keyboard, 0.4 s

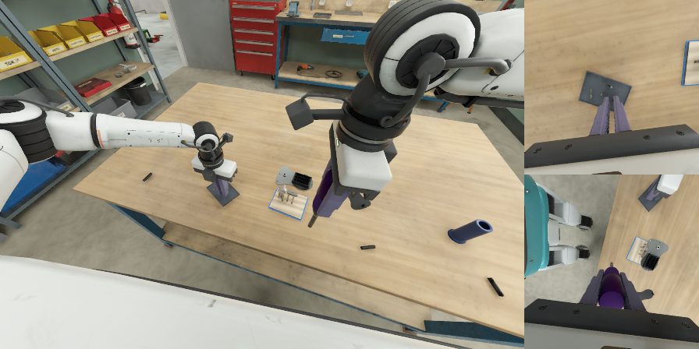R 125 307 177, 0 100 1, 18 0 98, 37. L -145 546 353, 0 100 0, 94 0 -33, 10. Base. Head 10 51. Camera 576, 0 78 62, 100 0 0

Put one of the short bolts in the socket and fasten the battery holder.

R> x37 L> a3 r2 w4 e30
